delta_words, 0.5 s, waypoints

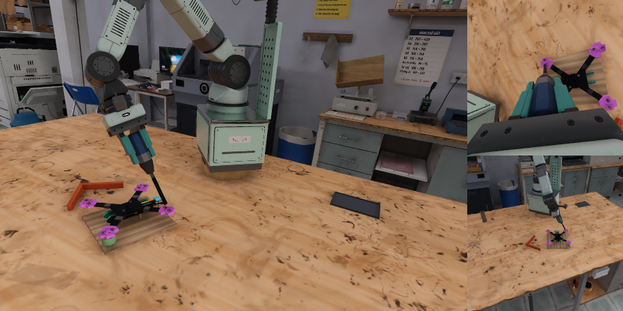R -213 272 643, 43 89 -15, -74 25 -62, 34. Camera 1220, 3 37 93, 100 -7 0

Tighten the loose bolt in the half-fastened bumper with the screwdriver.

R right 43 up 23 near 17 tipaway 6 tipleft 17 close 10
